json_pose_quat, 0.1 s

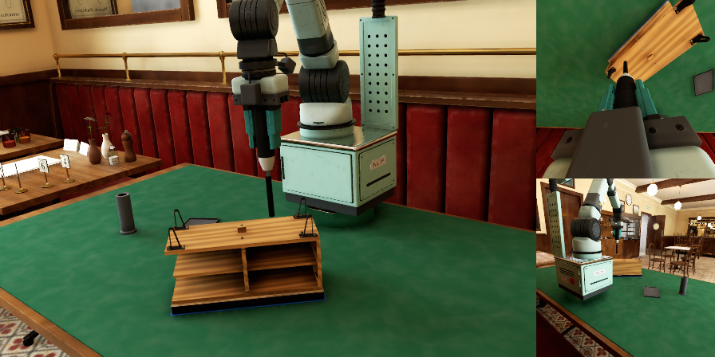R 458 164 339, 0 1 -100, 24 -97 -1, 33. Camera 1178 846 573, -69 -66 -30, -67 74 -8
{"arm": {"position": [0.458, 0.164, 0.339], "rotation": [0.004, -0.993, -0.121, 0.001], "gripper": 0.033}}

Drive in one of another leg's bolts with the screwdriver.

{"arm": {"position": [0.424, 0.186, 0.328], "rotation": [0.001, -0.993, -0.121, -0.001], "gripper": 0.000}}
